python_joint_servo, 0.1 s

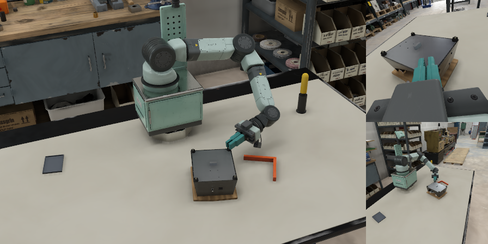R joints -91 91 -52 95 -3 64 127, 356 133 114, 33 -93 -16, -94 -33 0, 6. Camera 1723 -533 1198, -79 28 -54, 35 94 -3
arm.servo_j([-1.586, 1.596, -0.913, 1.665, -0.055, 1.111, 2.220])
arm.gripper.move(0.006)

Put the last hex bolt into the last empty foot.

arm.servo_j([-1.586, 1.599, -0.913, 1.663, -0.054, 1.111, 2.221])
arm.gripper.move(0.021)
